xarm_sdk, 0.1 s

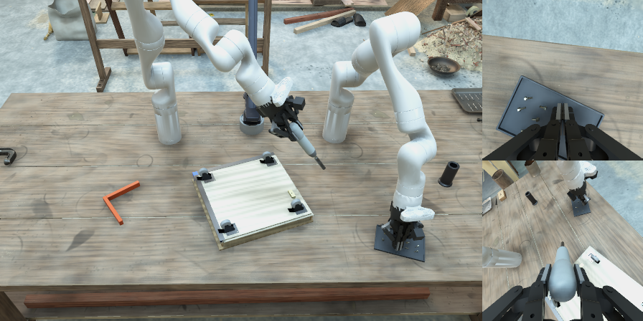R 400 106 1071, 1 59 -81, 87 -41 -29, 34. L 599 424 792, 24 3 -97, 11 -99 0, 2. Camera 1311 -56 1812, -73 1 -69, 1 100 0
right.set_servo_cartesian([400.1, 106.3, 1071.2, -160.5, -31.1, 54.4])
right.set_gripper_position(342)
left.set_servo_cartesian([598.8, 424.5, 792.0, 179.9, -13.9, 6.6])
left.set_gripper_position(16)

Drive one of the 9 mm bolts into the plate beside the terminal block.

right.set_servo_cartesian([401.7, 109.1, 1075.4, -160.5, -30.1, 53.9])
right.set_gripper_position(244)
left.set_servo_cartesian([598.5, 422.1, 807.5, 179.1, -13.8, 7.7])
left.set_gripper_position(0)
